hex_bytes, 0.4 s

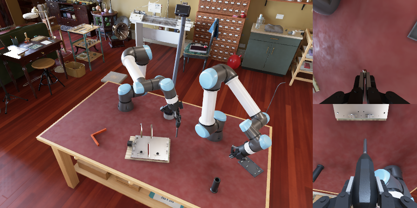R 165 931 1060, 33 94 -3, 9 0 100, 32. L 539 1144 921, -39 87 32, 70 50 -51, 2. Camera 1252, 1 61 79, 100 -2 0

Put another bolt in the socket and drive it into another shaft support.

7097937CC8008007FFBD36E756C8DBA2F9485A0FFF
